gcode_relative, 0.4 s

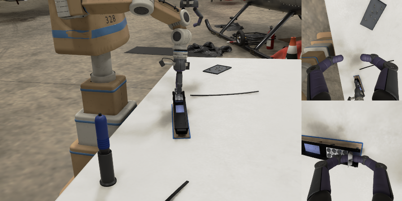R 432 -178 57, -3 -24 -97, -30 93 -22, 2, tips 0 -10 130, 0 9 130. L 401 240 262, -1 0 -100, 100 0 -1, 39, tips 0 28 130, 0 -27 131. Base. Camera 743 -1470 558, -30 88 -37, 95 30 -6

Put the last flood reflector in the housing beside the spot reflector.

T1 G91 G1 X0.6 Y-1.0 Z-0.5 A0.0 B0.1 C-2.9 S1.1
T2 G91 G1 X0.0 Y0.0 Z0.0 A0.0 B0.0 C0.0 S39.4
